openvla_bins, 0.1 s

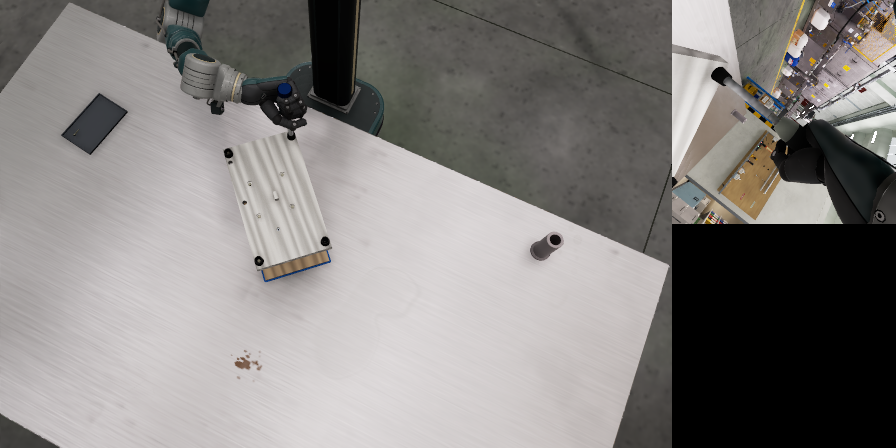R -67 -192 1122, 62 77 -14, 76 -55 34, 0, tips 35 65 102, 20 39 66, 6 37 66, -9 33 62, -22 33 58. Base. Camera 1310, 1 -31 -95

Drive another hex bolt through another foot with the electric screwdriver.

128 128 129 128 128 128 0 128 128 128 128 128 128 128 128 128 128 128 128 128 128 128 128 128 128
